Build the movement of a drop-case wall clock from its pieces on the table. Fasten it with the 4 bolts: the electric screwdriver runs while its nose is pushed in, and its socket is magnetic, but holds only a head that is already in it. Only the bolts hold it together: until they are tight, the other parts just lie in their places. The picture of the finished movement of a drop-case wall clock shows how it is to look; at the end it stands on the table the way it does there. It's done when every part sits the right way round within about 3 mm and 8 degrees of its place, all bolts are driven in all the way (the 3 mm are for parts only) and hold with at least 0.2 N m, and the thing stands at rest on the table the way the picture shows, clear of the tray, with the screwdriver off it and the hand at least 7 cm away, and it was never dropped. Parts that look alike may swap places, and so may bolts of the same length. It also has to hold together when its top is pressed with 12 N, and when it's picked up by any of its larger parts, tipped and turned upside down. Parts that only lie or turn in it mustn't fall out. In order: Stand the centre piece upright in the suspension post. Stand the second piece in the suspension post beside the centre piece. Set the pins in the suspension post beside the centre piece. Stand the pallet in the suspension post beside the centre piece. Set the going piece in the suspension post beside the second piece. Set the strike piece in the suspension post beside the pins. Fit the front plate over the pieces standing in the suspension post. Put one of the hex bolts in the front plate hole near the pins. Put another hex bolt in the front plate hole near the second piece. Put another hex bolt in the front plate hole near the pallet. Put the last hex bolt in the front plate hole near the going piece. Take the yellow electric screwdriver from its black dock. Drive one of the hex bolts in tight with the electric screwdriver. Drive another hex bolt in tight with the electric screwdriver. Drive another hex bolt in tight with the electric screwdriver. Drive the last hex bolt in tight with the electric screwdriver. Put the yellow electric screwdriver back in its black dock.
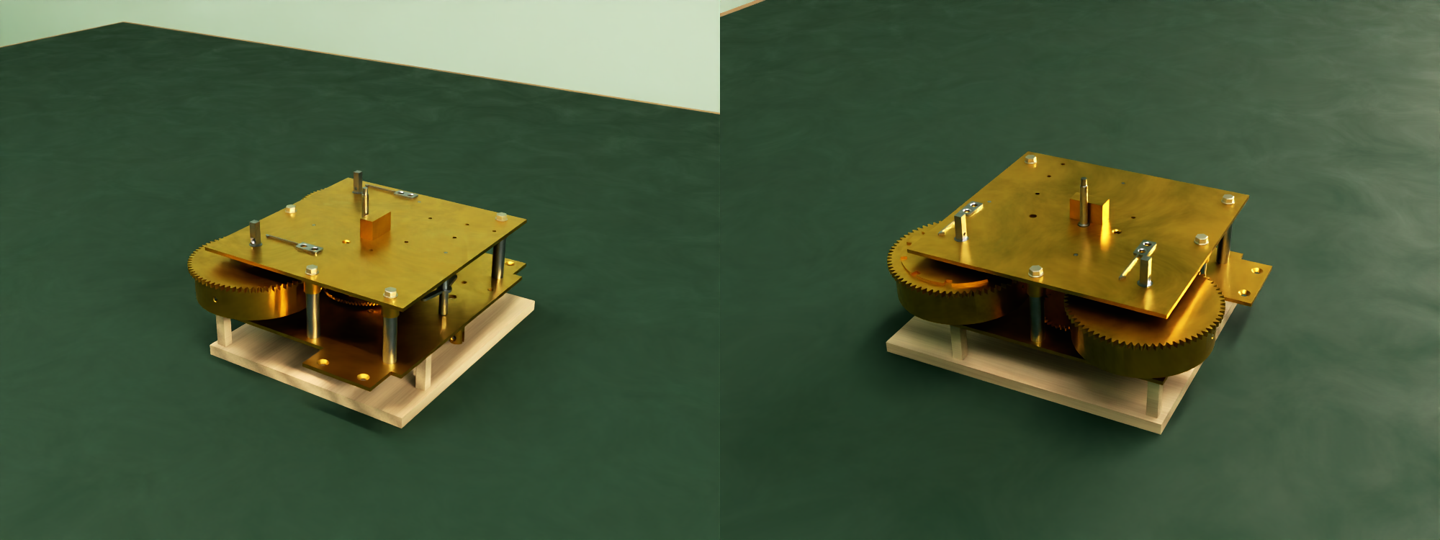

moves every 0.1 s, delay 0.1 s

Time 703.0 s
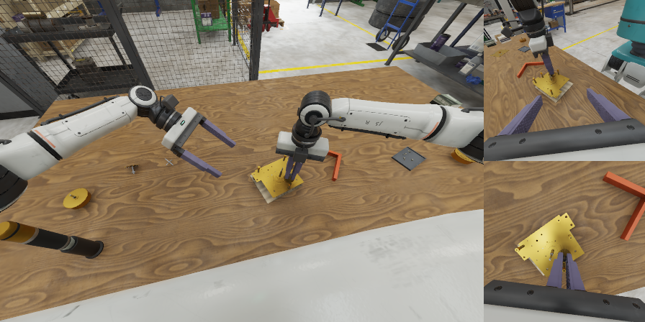C554 R538624324501600495595497470009e609550298 L489601326579556474467503406110e401554278 E488554

hold
hold
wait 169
R499501500
R498501499
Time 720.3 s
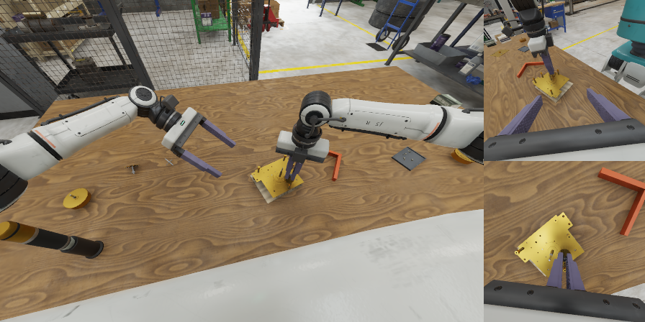C554 R538624324501600495595497468009e609550298 L489601326579556474467503406110e401554278 E488554

R497502497
R496503497
R496503497
R497502498
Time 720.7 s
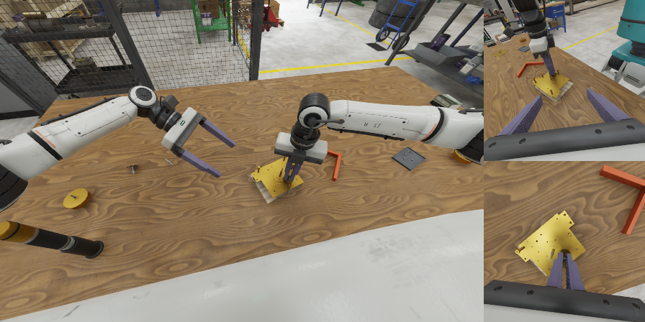C554 R537625323501600495595497468009e608551298 L489601326579556474467503406110e401554278 E488554

R499502498
hold
R501502500
R501502500
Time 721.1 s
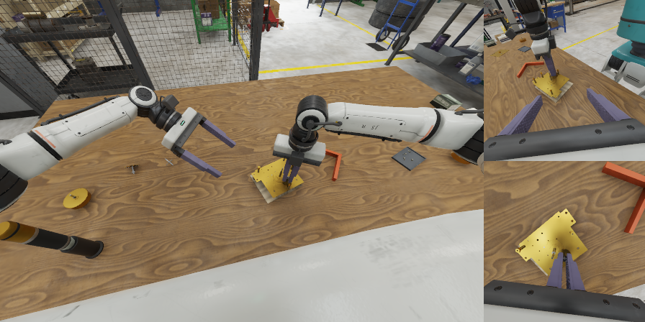C554 R536626322501600495595497468009e608551298 L489601326579556474467503406110e401554278 E488554

R501502500
hold
hold
hold
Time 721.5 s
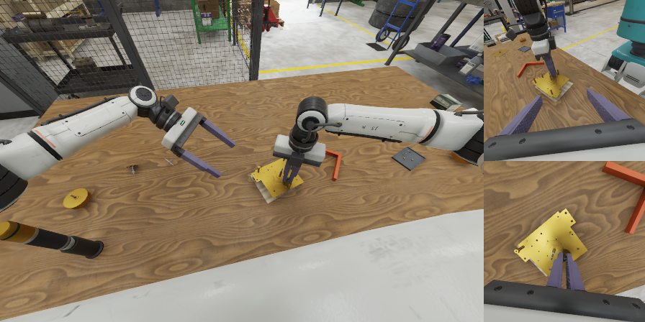C554 R537627322501600495595497468009e608551298 L489601326579556474467503406110e401554278 E488554

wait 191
R500501500
R500501500500500500514
R500501500500500500507
hold
hold
hold
hold
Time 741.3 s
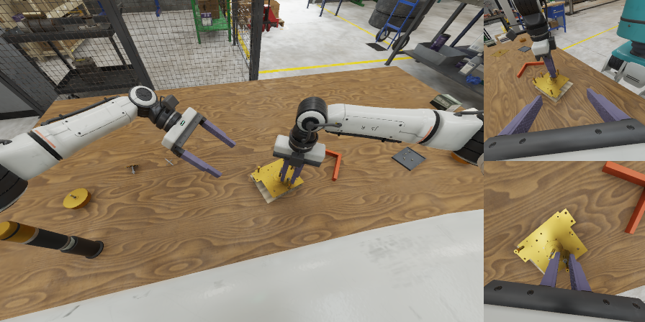C554 R537627322501600495595497468016e608551298 L489601326579556474467502406110e401554278 E488554

hold
hold
hold
hold
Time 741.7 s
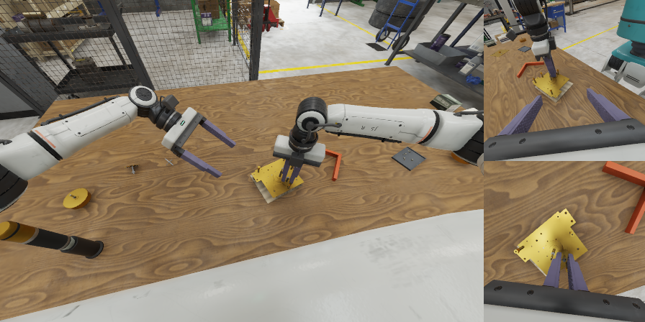C554 R537627322501600495595497468016e608551298 L489601326579556474467503406110e401554278 E488554

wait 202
R500498500 L499500500502501500500
R500496500 L496500501505503500460
R500492500 L492501502508507500460
R500487500 L487502502512510500460
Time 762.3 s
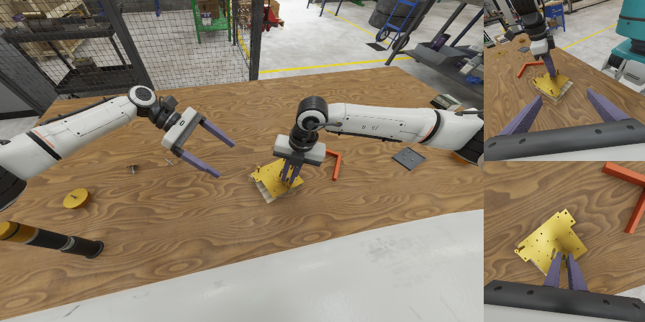C554 R537626322501600495595497468016e608551298 L488601326578557474464507407110e401554278 E488554

R500483500 L483503503517513499500
R499479500 L479503503521517499460
R499478500 L476502503523520500478
R500480500 L474501503524521500500e492492496
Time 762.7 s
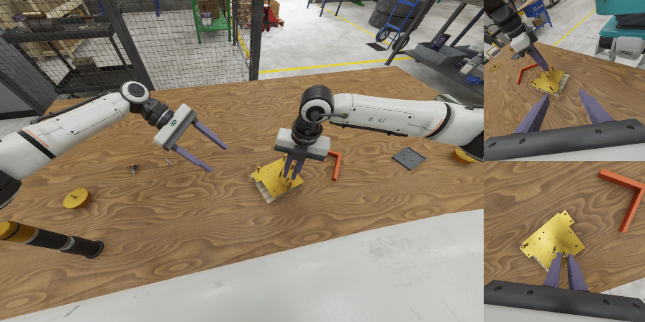C554 R537618322501600495595497468016e609548298 L480603326572564474445531423070e399553277 E488554

R500485500 L474501503524522499500
R501490501 L474500503524523500500
R500494501 L475500504523524500500
L474500506523524500500
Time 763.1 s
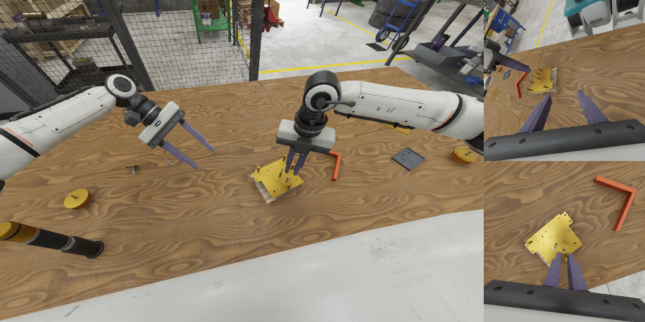C554 R537612322501600495595497468016e609546299 L468604327564573476425554462065e395551275 E488554

R500500500 L474501506522525500500
L474502504521526501500
L475501503520526501500e494492497
L475500503520526501500
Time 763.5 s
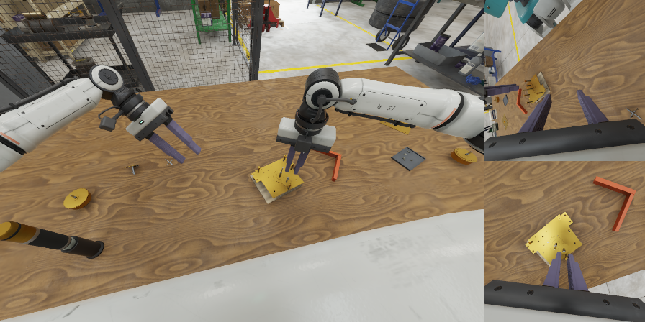C554 R537612322501600495595497468016e609546299 L456605330555581478419558511065e393549273 E488554

L474500503519527502500
L472501503518527502500
L473501505517528502500
L474501506517529502500
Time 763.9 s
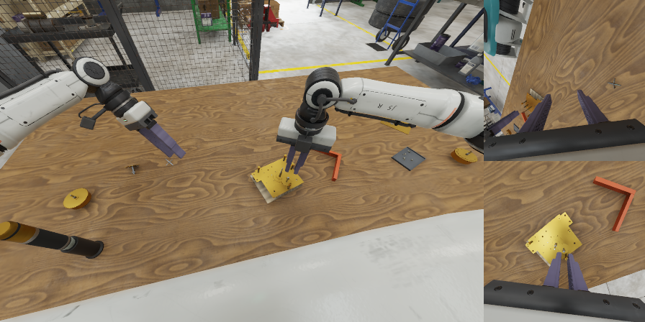C554 R537611322501600495595497468016e609546299 L443605331545587482433547557065e391547272 E488554

L475500506516529502500
L474500505515529503500
L474501505515529503500e496492498
L474502505514530503500
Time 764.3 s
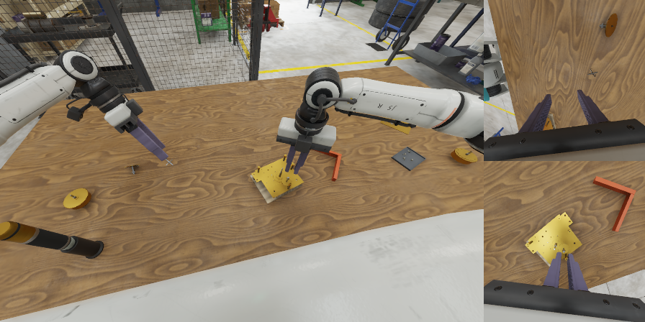C554 R537612322501600495595497468016e609546299 L432606335535593486465527590065e389545271 E488554

L474502505513531504500
L475503505512531504500
L474503505511531504500
L474505505511531504500
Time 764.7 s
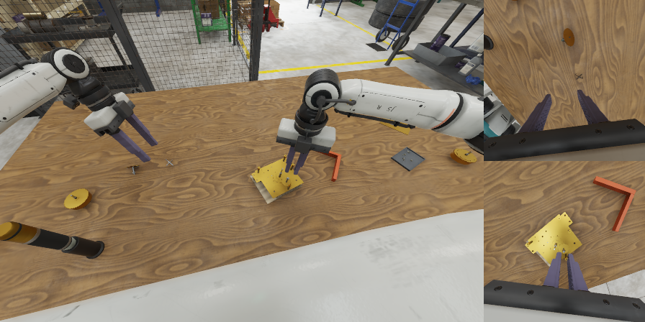C554 R537612322501600495595497468016e609546299 L420607338524597490510508599065e389544270 E488554

L474507504510531504500
L473510504509531505500
L473513505508532505500e498499498
L475516504507532505500
